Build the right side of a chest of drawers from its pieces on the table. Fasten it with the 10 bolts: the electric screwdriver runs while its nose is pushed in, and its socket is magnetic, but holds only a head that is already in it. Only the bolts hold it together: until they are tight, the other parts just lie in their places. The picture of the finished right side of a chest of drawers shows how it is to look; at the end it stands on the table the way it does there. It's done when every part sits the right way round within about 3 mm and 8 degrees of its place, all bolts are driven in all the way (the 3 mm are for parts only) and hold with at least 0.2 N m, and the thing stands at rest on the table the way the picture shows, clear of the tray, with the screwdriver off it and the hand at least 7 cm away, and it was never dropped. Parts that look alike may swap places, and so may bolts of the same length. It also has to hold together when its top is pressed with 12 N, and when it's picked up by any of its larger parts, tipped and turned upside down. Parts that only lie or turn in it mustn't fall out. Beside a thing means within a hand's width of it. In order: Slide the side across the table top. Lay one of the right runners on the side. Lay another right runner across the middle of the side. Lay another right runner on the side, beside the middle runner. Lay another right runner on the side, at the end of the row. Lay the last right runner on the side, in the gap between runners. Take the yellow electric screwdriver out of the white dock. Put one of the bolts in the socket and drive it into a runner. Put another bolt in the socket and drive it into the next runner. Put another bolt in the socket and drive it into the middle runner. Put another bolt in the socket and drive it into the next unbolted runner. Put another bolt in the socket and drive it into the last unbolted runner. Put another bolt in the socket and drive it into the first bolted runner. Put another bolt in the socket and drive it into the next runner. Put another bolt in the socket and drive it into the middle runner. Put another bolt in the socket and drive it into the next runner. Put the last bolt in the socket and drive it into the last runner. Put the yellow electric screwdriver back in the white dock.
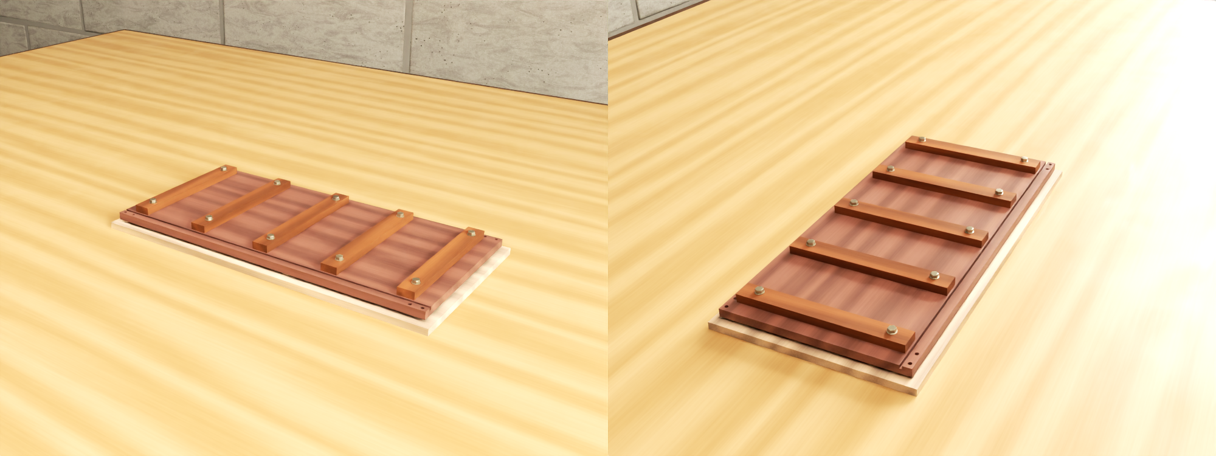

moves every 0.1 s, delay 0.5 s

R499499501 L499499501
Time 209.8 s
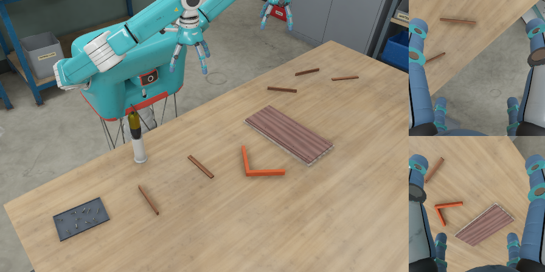C543 R491646492500600500577500563126t500427623i572500623m500572623r428500623e430626473 L571645565501600500423501437126t500573623i573500623m500427623r427500623e545626624

L499498501
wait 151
R499495501 L499496501
R499490501e499492502 L499491501e499493501
R499483502e498485503 L499483502e499485501
R499477502e498478504 L498477502499500499500e498479502
R499474501e498475505 L499474501e498475501
R499470501499500499500e497471505 L500470501e498471500
R499466501e497467505 L499466501e499467499
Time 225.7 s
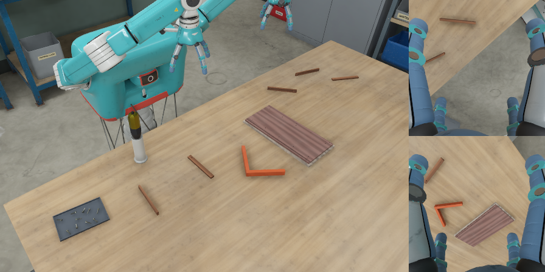C543 R491646492500600500577500563126t500427623i572500623m500572623r428500623e430626473 L571645565501600501423501437126t500573623i573500623m500427623r427500623e545626623

R499464501500500500500e499464505 L499464501e500464500
R500464500e500464503 L500464500e502463501
R501466500e501464499 L500466499e504463503
R501469500e501465495 L500469499e507465505
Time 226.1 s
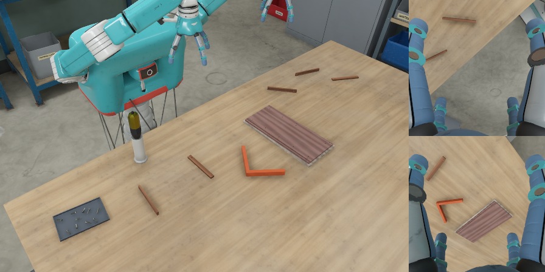C543 R491637493500600500577500563126t500427623i572500623m500572623r428500623e429617475 L570636565501600500423501437126t500573623i573500623m500427623r427500623e544617624

R501472501e501467492 L500473500e509467506
R501477500e502471489 L500478500501500501500e510471507
R501484500e502477488 L500484500e511477507
R501491500e502485487 L500491499e510485507
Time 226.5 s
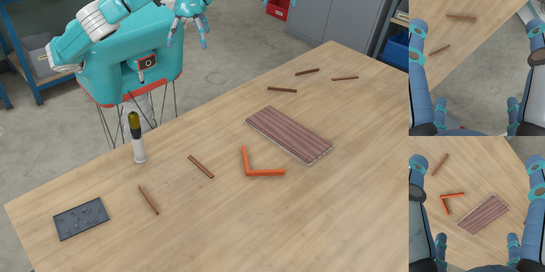C543 R491623493501600500577499563126t500427623i572500623m500572623r428500623e428604480 L570622565501600500423501437126t500573623i573500623m500427623r427500623e542604622

Re502492489 Le509492507
R500498501500500501500
hold
hold
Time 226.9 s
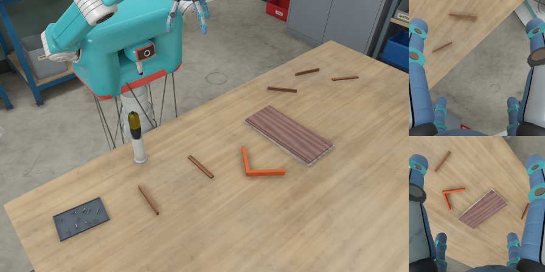C543 R491612493501600500577499563126t500427623i572500623m500572623r428500623e427593483 L570611565501600500423501437126t500573623i573500623m500427623r427500623e541593621

hold
hold
hold
R498499499 L499499500
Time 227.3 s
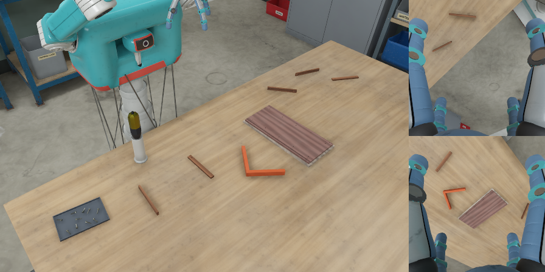C543 R491610493500600500577500564126t500427623i572500623m500572623r428500623e428589479 L571609564500600500423501437126t500573623i573500623m500427623r427500623e544589623

R494502496e492499492 L497502499
R487508491e482497482 L494507497
R478513486e472495475 L490513494
R472517482e463493473 L487518492
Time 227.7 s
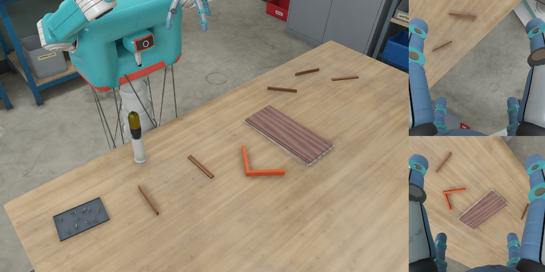C543 R491610493500600500577500564126t500427623i572500623m500572623r428500623e428590480 L571609565500600500423501437126t500573623i573500623m500427623r427500623e543589623

R467520479e460496472 L486521490
R466521478 L486522489
R466522477 L485523487
R466522477e463510474 L484523487
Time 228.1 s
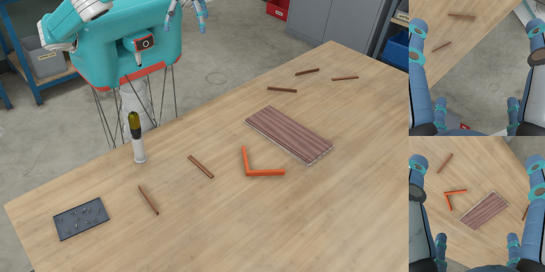C543 R489612491500600500577500564126t500427623i572500623m500572623r428500623e424589476 L570611564500600500423501437126t500573623i573500623m500427623r427500623e544590623

R466522478 L484523489
R465522478 L484523491
R466522477 L485523490
R467522477 L485522489
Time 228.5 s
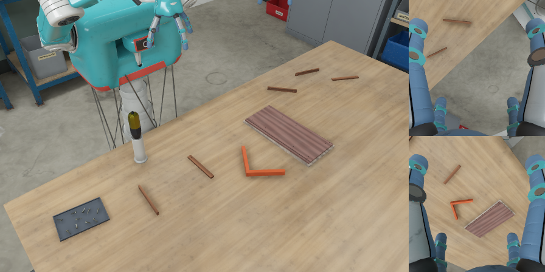C543 R478620483500600500577500563126t500427623i572500623m500572623r428500623e408588464 L565619560501600501423501437126t500573623i573500623m500427623r427500623e545592625

R467522477e462513489 L484522489
R467522478 L484522489e501499493
R467522478 L485522489
R467523477500500500500 L485522489
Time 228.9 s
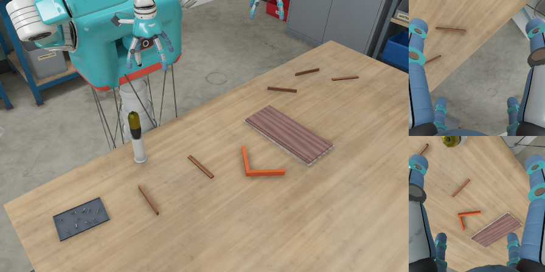C543 R463631473500600500577500564126t500427623i572500623m500572623r428500623e392593453 L558630555501600501422501437126t500573623i573500623m500427623r427500623e546593624

R466523477 L485523489
R468521478 L486521490
R471519480 L487518491
R478514485 L490514493
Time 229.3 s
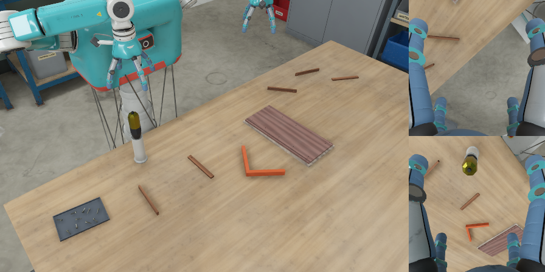C543 R447642462500600500577500563126t500427623i572500623m500572623r428500623e376599448 L551642549500600500422501437126t500573623i573500623m500427623r427500623e547594621

R486508491 L493508496
R493503496 L496503499
L498500500
R499498500
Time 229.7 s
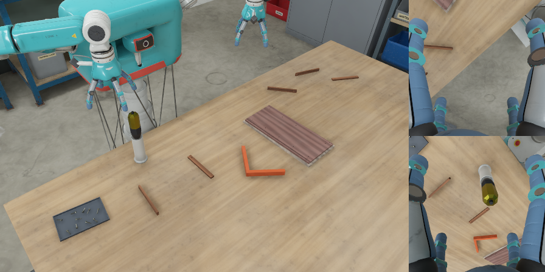C543 R433653452500600500577500564126t500427623i572500623m500572623r428500623e361606446 L545652544500600500422501437126t500573623i573500623m500427623r427500623e548594617

hold
hold
hold
hold
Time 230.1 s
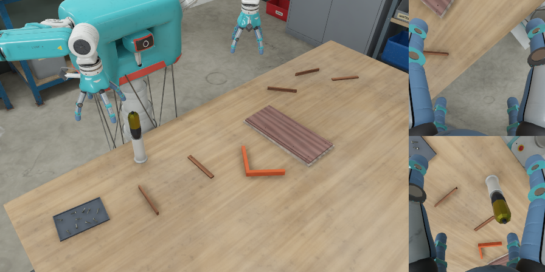C543 R427658447500600500577500564126t500427623i572500623m500572623r428500623e354609447 L542657542500600500422500437126t500573623i573500623m500427623r427500623e549595614

R502498499499500498500
R505498495497500497500
R508498492494499495500e500497501
R512497489492499493500
R516495485490498491500
R519493482488497489500
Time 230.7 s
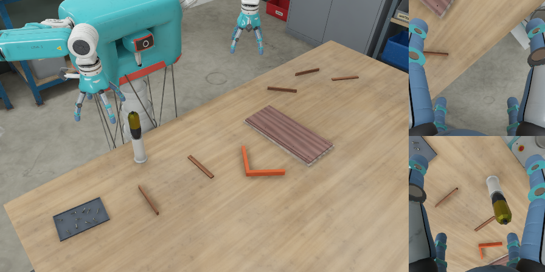C543 R427658447500600500577500563126t500427623i572500623m500572623r428500623e354609447 L542657542500600500422500437126t500573623i573500623m500427623r427500623e549595614

R522490480486497487500
R525486479484496486500e499498501
R528482478481494484500
R530477478479491483500
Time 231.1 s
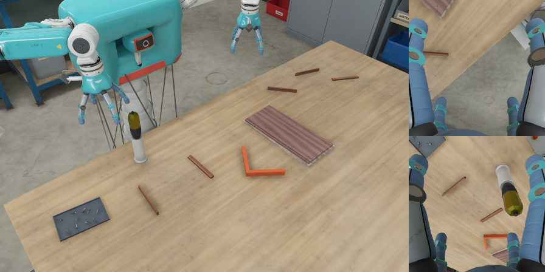C543 R431657442509599491576499564126t500427623i572500623m500572623r428500623e353608448 L542657542500600500422500437126t500573623i573500623m500427623r427500623e549594614

R531472480478490483500
R533466483477488482500e500498501
R534460488476486481500
R532455493475485481500
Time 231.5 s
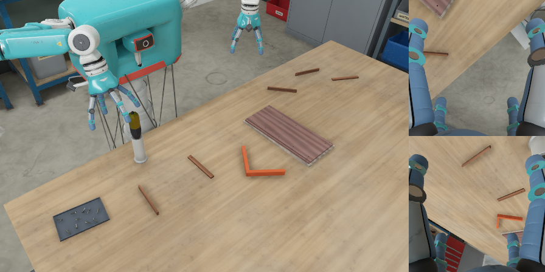C543 R442653433528591471572499569126t500427623i572500623m500572623r428500623e354609447 L542657542500600500422500437126t500573623i573500623m500427623r427500623e549594614

R529453499474485481500e499500500
R527452505474484481500
R524452511475483482500e499499501
R521456517477482484500e499498501
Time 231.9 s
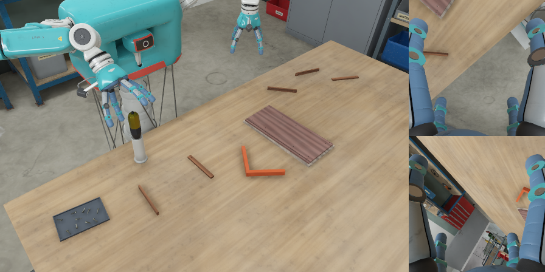C543 R457640424556567452561507579126t500427623i572500623m500572623r428500623e354608447 L542657542500600500422500437126t500573623i573500623m500427623r427500623e549595614

R517459523477481486500e499499501
R513465528477480488500e499501500 Le498497500
R510472533477479492500
R507481536477479495500e499501500
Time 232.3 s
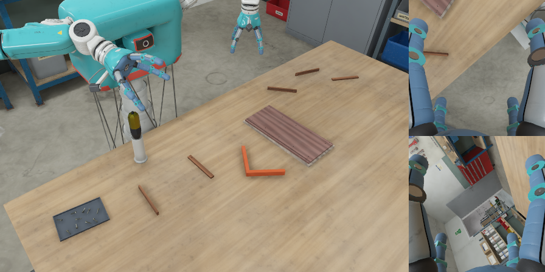C543 R470620424581529450545524586126t500427623i572500623m500572623r428500623e354609447 L542657542500600500422500437126t500573623i573500623m500427623r427500623e549594614

R505490537477479498500
R502499536477480502500
R499508533477481506500
R497515529477483508500
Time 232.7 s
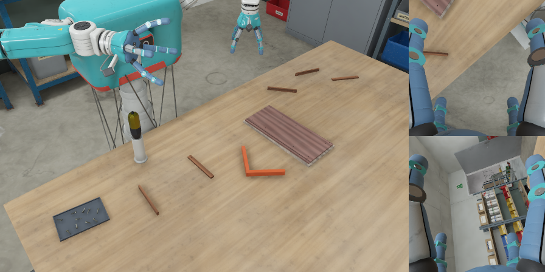C543 R477605433595501467529543586126t500427623i572500623m500572623r428500623e354608448 L542657542500600500422500437126t500573623i573500623m500427623r427500623e548594614

R496521524478485510500e500499500
R495526518479488512500
R493531511478490514500e500501499
R491530505479492514500e500503499
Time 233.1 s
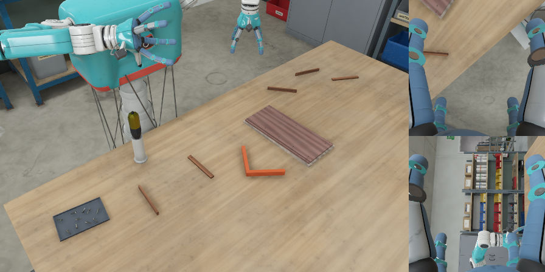C543 R479601451600494503502572569126t500427623i572500623m500572623r428500623e354609447 L542657542500600500422500437126t500573623i573500623m500427623r427500623e548594614

R491529499481495514500e500502499
R491527495482497514500
R491524491484498513500e500499500
R490521489485499512500
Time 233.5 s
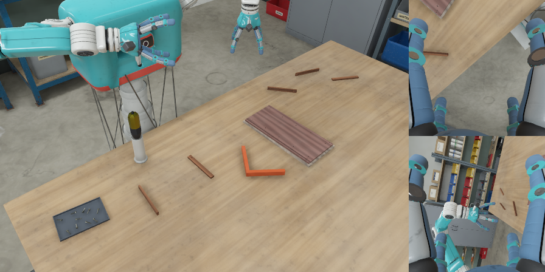C543 R477612461597514522478589541126t500427623i572500623m500572623r428500623e353607448 L542657542500600500422500437126t500573623i573500623m500427623r427500623e548594614

R490518487487501511500e500502500
R491514487488501509500
R493512488490502508500
R494508490492502506500
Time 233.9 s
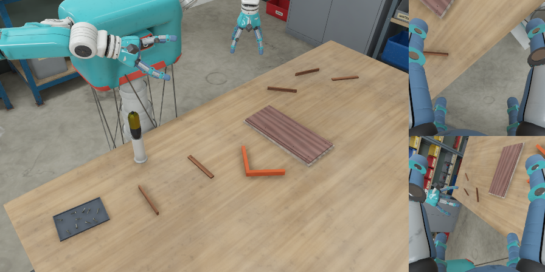C543 R473626459589539521457589514126t500427623i572500623m500572623r428500623e353608448 L542657542500600500422500437126t500573623i573500623m500427623r427500623e548594614

R495505492494502505500e500501499
R496503494496501503500
R498501497498500502500
R499499499499500501500
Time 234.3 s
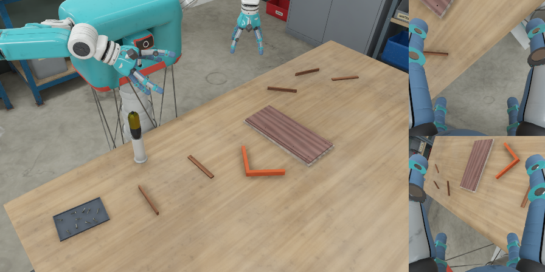C543 R469635453582556512444583498126t500427623i572500623m500572623r428500623e353608448 L542657542500600500422500437126t500573623i573500623m500427623r427500623e548594614

hold
R499498501
hold
hold
